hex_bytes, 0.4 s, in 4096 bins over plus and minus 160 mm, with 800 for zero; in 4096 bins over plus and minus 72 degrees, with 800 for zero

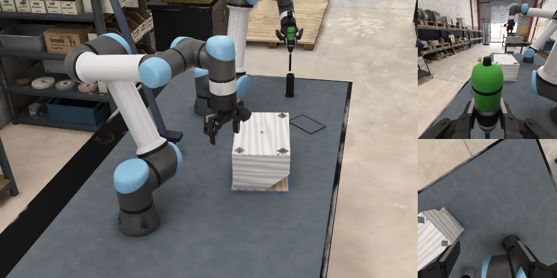R 5 760 1241, 0 100 1, -72 1 -69, 85. L 338 857 2220, -4 32 -95, -100 0 4, 34. Camera 1143, -3 53 85, 100 6 0

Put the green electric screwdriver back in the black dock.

81983880A8008008000038008017FF800800800B60
